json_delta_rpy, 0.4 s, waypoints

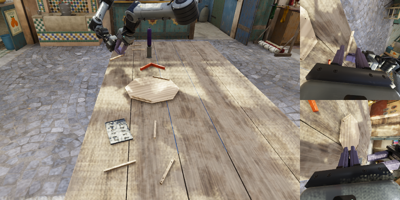R 224 -139 154, 0 87 -50, 0 50 87, 9. L 289 -92 210, 5 -53 -84, 6 -84 54, 36. Base. Camera 1108 771 595, -67 -51 -54, -61 79 1

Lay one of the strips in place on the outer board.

{"right": {"position": {"x": -0.2, "y": 0.0, "z": 0.1}, "grip": 0.00}, "left": {"position": {"x": -6.9, "y": -16.3, "z": -21.5}, "rotation": {"roll": 2.6, "pitch": 0.8, "yaw": -4.2}}, "base": {"forward": -0.1, "left": 0.0, "turn_left": 0.0}}
